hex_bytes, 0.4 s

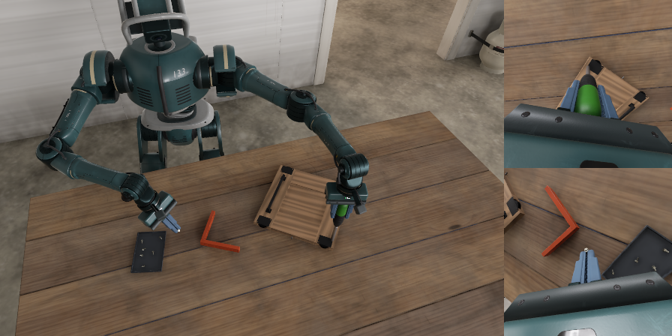R -243 1012 679, 43 90 -7, -58 22 -78, 2. L 270 925 672, 0 100 0, -100 0 3, 32. Base. Camera 1847, 0 73 68, 100 0 0

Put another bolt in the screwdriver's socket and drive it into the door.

88578D8328568E84B0FF6800800800800800800FF8800800800
